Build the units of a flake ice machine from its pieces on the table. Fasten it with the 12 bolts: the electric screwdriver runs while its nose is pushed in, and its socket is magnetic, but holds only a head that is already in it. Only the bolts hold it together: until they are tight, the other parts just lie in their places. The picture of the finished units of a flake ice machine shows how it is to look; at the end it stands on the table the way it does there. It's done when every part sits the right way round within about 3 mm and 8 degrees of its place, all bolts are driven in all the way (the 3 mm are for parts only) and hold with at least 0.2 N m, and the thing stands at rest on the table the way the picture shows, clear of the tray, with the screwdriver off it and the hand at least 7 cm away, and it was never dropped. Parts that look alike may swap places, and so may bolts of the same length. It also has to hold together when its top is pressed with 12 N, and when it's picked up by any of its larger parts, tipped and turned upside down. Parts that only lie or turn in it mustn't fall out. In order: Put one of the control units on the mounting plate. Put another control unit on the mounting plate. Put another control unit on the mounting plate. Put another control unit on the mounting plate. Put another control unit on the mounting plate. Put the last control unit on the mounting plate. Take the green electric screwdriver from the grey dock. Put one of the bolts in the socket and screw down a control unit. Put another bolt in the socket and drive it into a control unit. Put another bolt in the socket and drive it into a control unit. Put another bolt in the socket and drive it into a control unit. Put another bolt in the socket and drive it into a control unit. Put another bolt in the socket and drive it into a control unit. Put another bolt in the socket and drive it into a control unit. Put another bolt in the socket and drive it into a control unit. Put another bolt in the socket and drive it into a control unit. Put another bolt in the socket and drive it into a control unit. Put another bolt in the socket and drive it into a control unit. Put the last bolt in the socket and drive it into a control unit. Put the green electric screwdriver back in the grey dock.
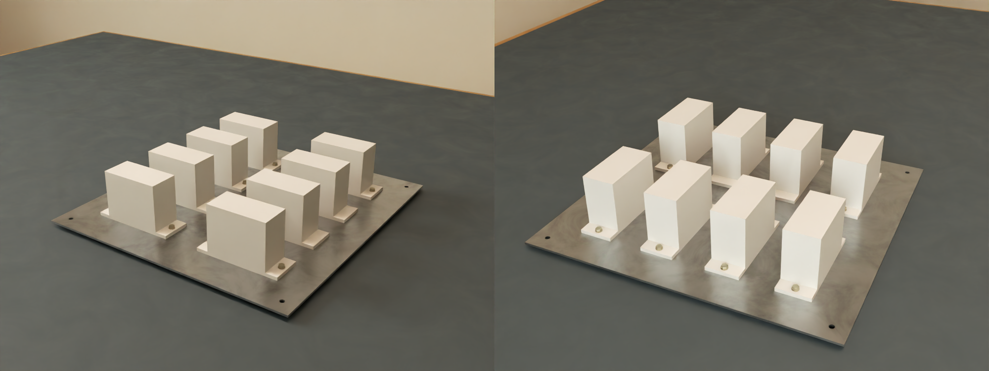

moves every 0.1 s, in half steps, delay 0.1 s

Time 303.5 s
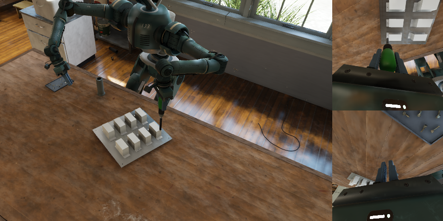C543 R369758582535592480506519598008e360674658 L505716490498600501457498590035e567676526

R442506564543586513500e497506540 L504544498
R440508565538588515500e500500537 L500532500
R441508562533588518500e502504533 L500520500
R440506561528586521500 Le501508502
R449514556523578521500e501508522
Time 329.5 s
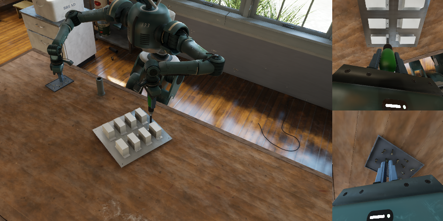C543 R347770602501600497509497400008e361699675 L492727506498600501457499590035e564677524

R500508500 L500504500
R500506500 L500506500
hold
R500502500 L500500500
hold
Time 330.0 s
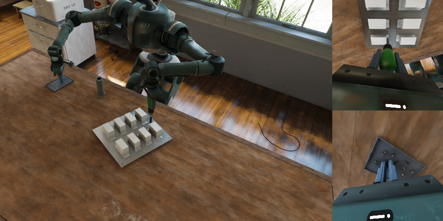C543 R347771602501600497509497400008e362699675 L492728506498600500457499590035e564677524

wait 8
R498502501 L500500500
R498502501500500500492 L500502500
L500504500
L500506500
L500506500
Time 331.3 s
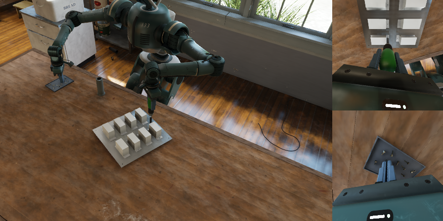C543 R347771602501600497509497400002e362699675 L492729506498600501457499590035e564677524

L500510500
L500512500
hold
hold
L501508502
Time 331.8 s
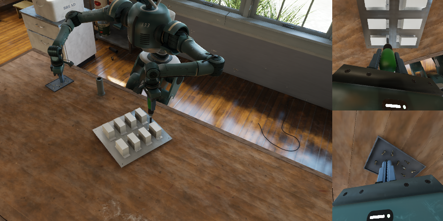C543 R347771602501600497509497400002e362699675 L492730506498600500457499590035e564678524

hold
R498500501 L500508500
R498494501 L500508500
R499484498
R507472492498502496500
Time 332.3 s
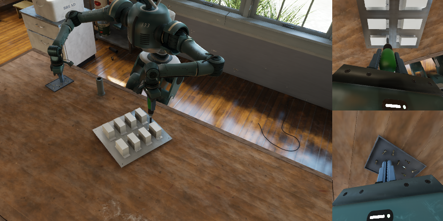C543 R347771603501600498509497400002e362699675 L492730506498600500457499590035e564678524

R517464481496504493500
R540468460490510482500
R563478436484514470500
R576486419481518462500 L500510500
R582488413482520460500
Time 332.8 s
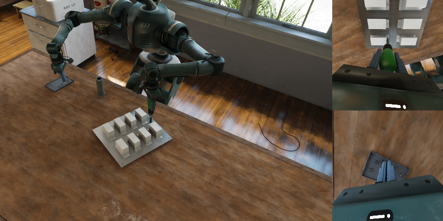C543 R357764592516598488500488401002e361699673 L492730506498600500457499590035e564678524

R587488409481520458500
R587486409483520457500 L501508502
R583486411485518456500
R582484413485518456500
R582484413487516455500
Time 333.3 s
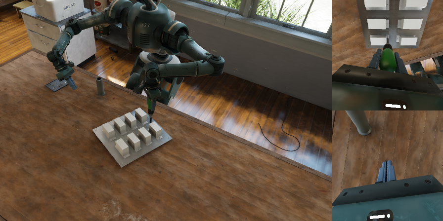C543 R379760569548582469476478405002e363707661 L492730506498600500457499590035e564678524

R584482412488516454500
R582482413490514453500e527538446
R581482414490514453500 L500508500
R578482414490512453500
R579480415492512452500
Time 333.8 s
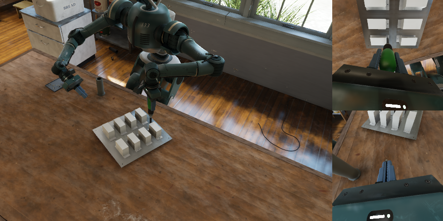C543 R400756547572552454455484412002e370717647 L492730506498600500457499590035e564678524

R573480421493510454500 L500510500
R563482428493508458500
R553488439494504464500
R543492453496502472500
R530494467498502480500
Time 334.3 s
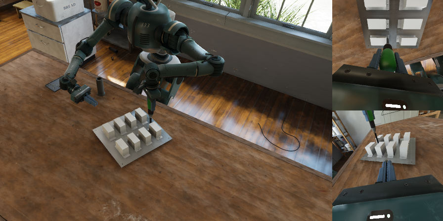C543 R417752528583520447446498416002e383727630 L492730506498600500457499590035e564678524

R519496480499502489500
R509498491500502496500
hold
hold
L500510500
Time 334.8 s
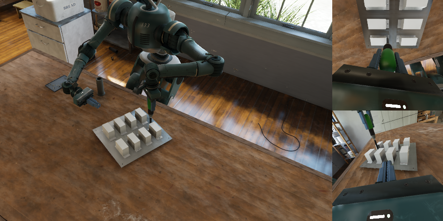C543 R421751524583513446445502416002e388729626 L492731506498600500457499590035e564678524

hold
hold
hold
hold
hold
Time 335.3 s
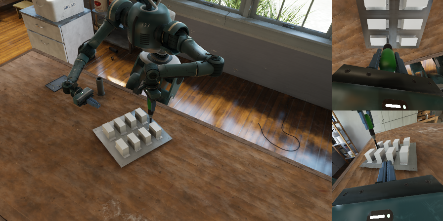C543 R421751524583514446445502416002e388729626 L492731506498600500457499590035e564678524

hold
hold
hold
hold
hold
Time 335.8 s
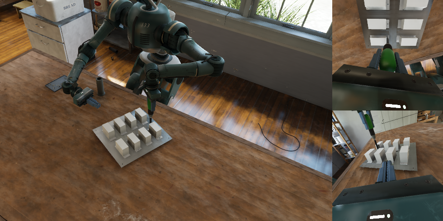C543 R421751524583514446445502416002e388729626 L492731506498600500456499590035e564678524

hold
hold
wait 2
L501506502
L501500502
L500490500
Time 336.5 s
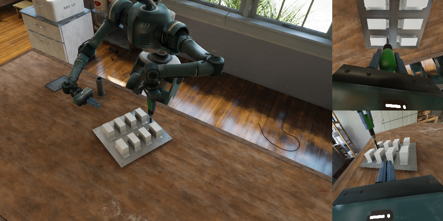C543 R421751524583514446445502416002e388729626 L492731506498600500457499590035e564678524

L500476500
L499452503
L498430505
R500500500 L488428507
L471434509
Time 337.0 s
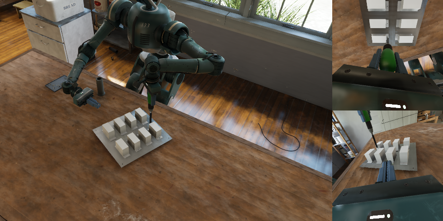C543 R421751524583514446445502416002e388729626 L492720506498600500457499590035e564676524

L447448516
L424462524e434468472
L410476527
L405480527
L402482529
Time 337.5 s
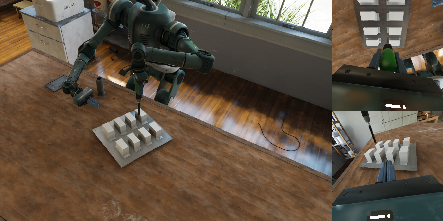C543 R421751524583514446445502416002e388729626 L474709512498600500457499590035e549669517

L402482529
L400482530
L403480531
L403478531e405474507
L403480531
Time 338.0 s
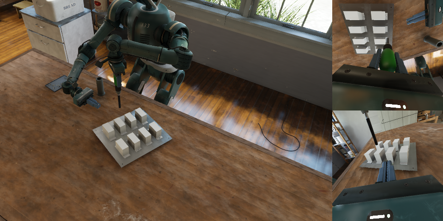C543 R421751524583514446445502416002e388729626 L448705520499600501457499590035e524664514

L405482530
L405482530
L421490523
L450506516
L476514506
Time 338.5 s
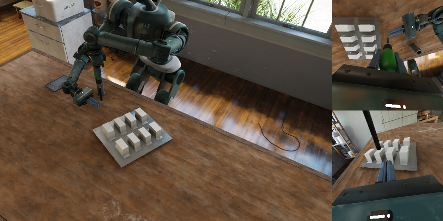C543 R421751524583514446445502416002e388729626 L425701527498600500457499590035e499659519

L494510501
hold
hold
hold
hold
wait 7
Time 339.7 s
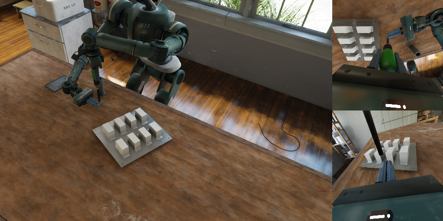C543 R421751524583514446445502416002e388729626 L424703527498600500457499590035e497660520

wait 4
L498498501
L497502499
L495508496
L494514494
L493514495
L495512496
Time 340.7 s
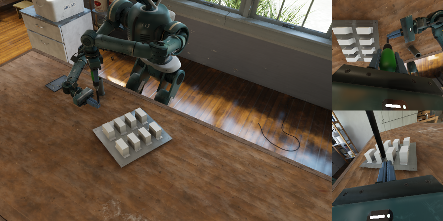C543 R421751524583514446445502416002e388729626 L422705526498600500457499590035e496661520

L498508496
L499508498
L500508500
L501510502
L500512500
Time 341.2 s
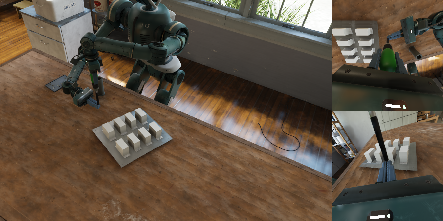C543 R421751524583514446445502416002e388729626 L422708526498600500457499590035e495662520

L500514500
L500514500
hold
hold
hold
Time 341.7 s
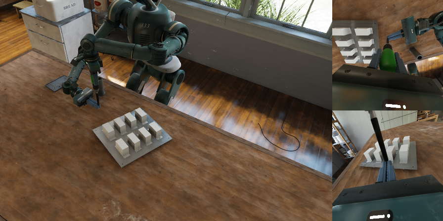C543 R421752524583515446445502416002e388729626 L422709526498600500457499590035e495663519

L500506500
L500502500
L500498500
L499498503
L499500503
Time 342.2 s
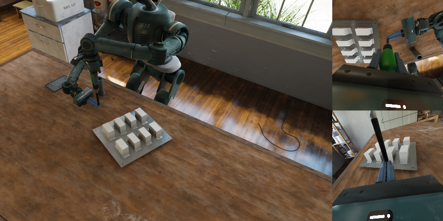C543 R421751524583514446445502416001e388729626 L422709526498600500457499590035e495663519

hold
hold
R500498500
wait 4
L500502500
L500500500
L500498500
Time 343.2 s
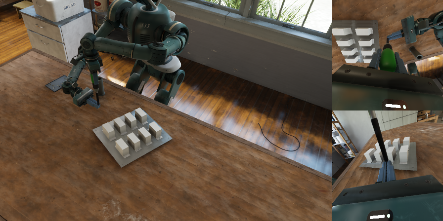C543 R421751524583514446445502416001e388729626 L422708526498600500457499590035e495663520

L501492502
L502484504
L504478507
L506478506
L507482505
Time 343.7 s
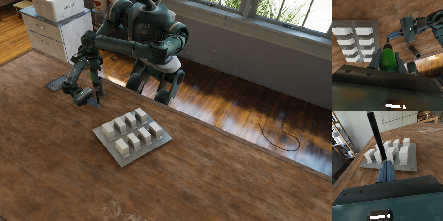C543 R421751524583514446445502416001e388729626 L422705527498600500457499590035e496662520

L507488505
L504492503
hold
hold
hold
hold
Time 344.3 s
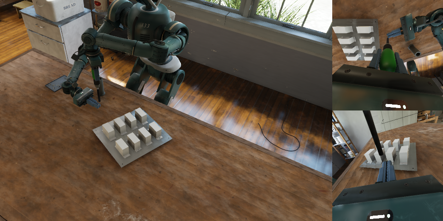C543 R421751524583514446445502416002e388729626 L423703527498600500457499590035e497660520

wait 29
R500500500498500496500
R502500499497500495500
R503500501495500491500
R503498501491500489500
R502498499491500489500
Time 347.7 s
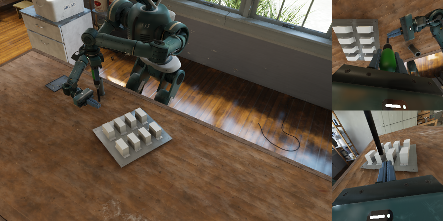C543 R421751524584508446445502416002e389730626 L423703527498600500457499590035e497660520

R502498499494500489500
R502500499496500493500
R500500500497500495500
hold
hold
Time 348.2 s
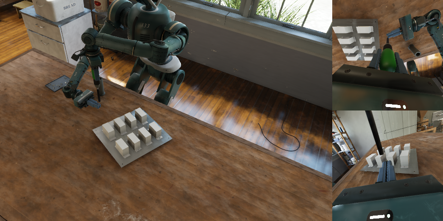C543 R421751524584500445445502416002e392731624 L423703527498600500457499590035e497660520

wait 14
L500500500
L497502499
L496508497
L494514494
L494516494
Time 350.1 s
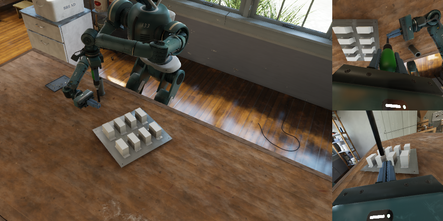C543 R421751524584500445445502416002e392731624 L423704527498600500457499590035e496661520

L495512496
L498508496
L499508498
L502510499
L501510502
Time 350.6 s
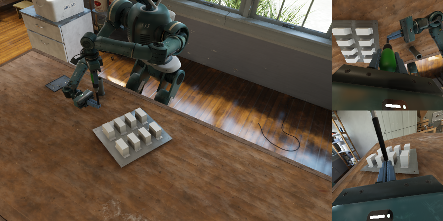C543 R421751524584500445445502416002e392731624 L422708526498600500457499590035e496663520

R502496499 L501512502
L500514500
L500516500
hold
hold
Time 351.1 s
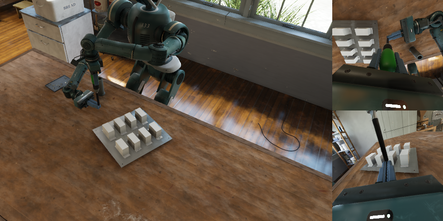C543 R421752524584501445445502416002e392732624 L422709526498600500457499590035e496663519

hold
L501504502
L501500502
L501496502
hold
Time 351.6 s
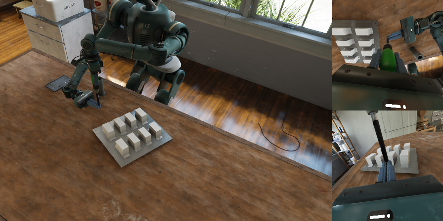C543 R421751524584500445445502416002e392732624 L422709526498600500456499590035e496663519

L500500500
hold
hold
hold
hold
hold
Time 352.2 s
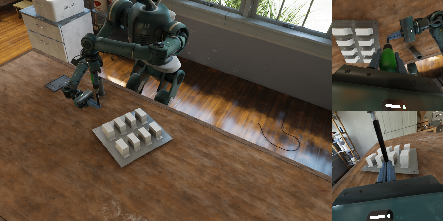C543 R421751524584500445446502416002e392731624 L422708526498600500457499590035e496663519

hold
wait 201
R500498500500500500514
R500498500500500500507
hold
hold
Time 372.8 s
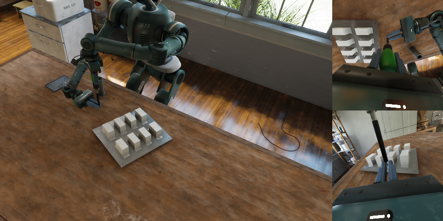C543 R421751524584500445445502416007e392731624 L422709526498600501457499590035e496663519

hold
R494498506 L500496500
R483498511 L502486499
R468500525502500504500 L522484486e520486496
R454506541507500512500 L545486470
R443512561515500524500 L569492455
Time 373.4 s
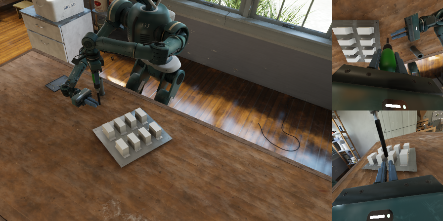C543 R417750527584502445445502416007e390731626 L425707524498600500457499590035e497662519

R435516577521500534500 L581500448
R429514587524500539500 L585502444
R428516590525500541500 L589504442
R428516592528498542500 L589504442
R426516593528498542500e450436571 L588504444
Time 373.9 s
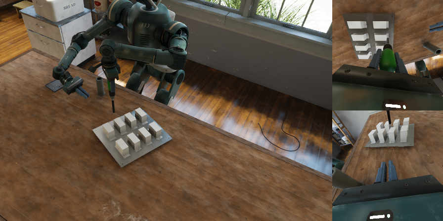C543 R399754549577539449445501417007e374724647 L447707510498600500457499590035e518664514

R425516592526500543500 L588504444
R425516592525500541500 L590504444
R425514592525500541500 L589506442
R423512593528500542500 L587506443
R421512594528500542500 L587506443e563508515
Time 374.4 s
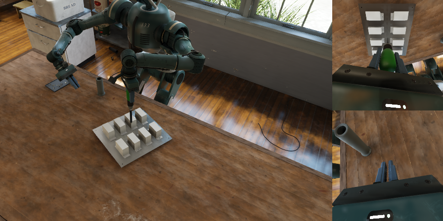C543 R379758573554575463444499417007e364709664 L470709495498600501457499590035e538668515

R421512594526498543500 L588504444
R421510594526498543500 L579510449
R422508595526500543500 L568520458
R421508594525502541500 L547532469
R423508593525500541500 L529544482
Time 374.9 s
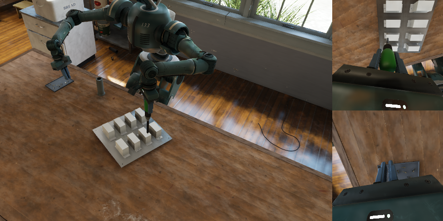C543 R358760598520597483445497417007e362699678 L490713482498600501457498590035e552672518

R438518573520500532500 L511550491
R461532549514500522500 L504550498
R481536524509500511500 L500536500
R493532508 L500524500
R500520500 L500510500
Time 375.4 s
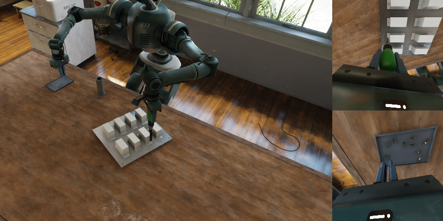C543 R347766612499600497445497416007e363696685 L493725480498600500457499590035e555676519

hold
hold
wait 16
R500502500 L498500501
R504506498
R504508498500498500500 L496500500
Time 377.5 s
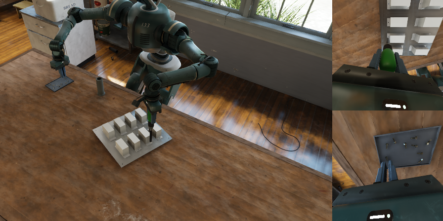C543 R347768612499600497445497416007e363697684 L493726480498600500457499590035e555676519

R504508498 L490502499
R502510499 L490502499
R501510497
R500508500 L500502500
R500506500 L500504500
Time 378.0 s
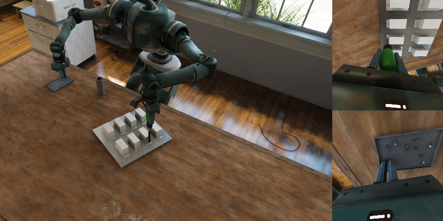C543 R347771611499600497446497416007e363698684 L491727480498600501457499590035e554676519

L500506500
R500502500 L500504500
L500504500
hold
hold
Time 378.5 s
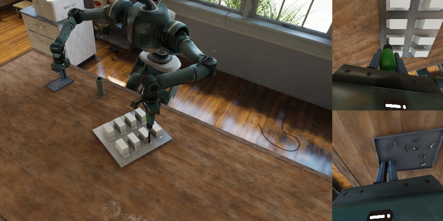C543 R347771611499600497446497416007e363698683 L491728479498600501457499590035e554677519

hold
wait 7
R500500500500500500493
L500500500
L500502500
L501504502
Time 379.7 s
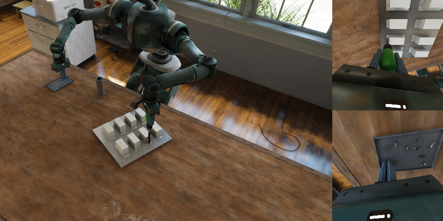C543 R347771611499600497446497416002e363698683 L491729479498600501457499590035e554677519

L501506502
L501506502
L500510500
L500512500
L500512500
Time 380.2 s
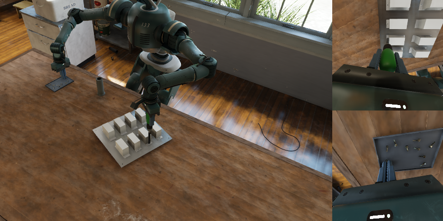C543 R347771611499600497446497416002e363698683 L491730480498600500457499590035e554677519

hold
R500498500 L500510500
R500492500
R501482497
R507470492498500496500
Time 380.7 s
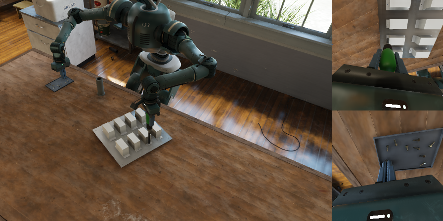C543 R348770612499600497446497416002e363698684 L491730480498600500457499590035e554677519

R516464480495500491500
R537470455489500481500
R558480431485500472500e493506467 L500510500
R571486417480500468500
R577488412478500464500
